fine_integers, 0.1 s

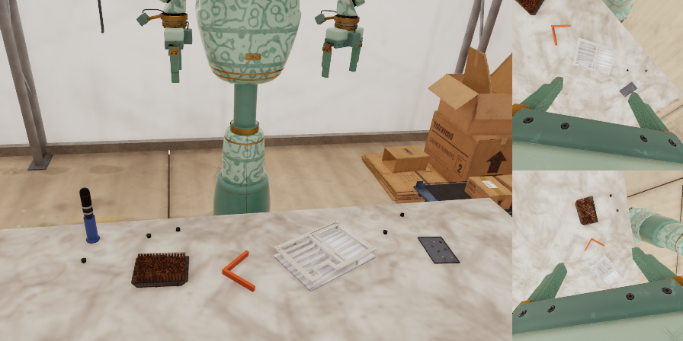R 524 -281 666, 0 0 -100, -100 7 0, 110. L 523 190 666, 0 0 -100, -48 88 0, 110. Base. Camera 1699 -284 1013, -85 17 -49, 18 98 4
52361,-28108,66598,-21386,23001,-27,11000,52291,18972,66623,-7770,30439,-24,11000,0,0,0

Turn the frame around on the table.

52429,-28114,66447,-21385,22999,-28,11000,52260,18961,66473,-7770,30438,-24,11000,0,-6,0
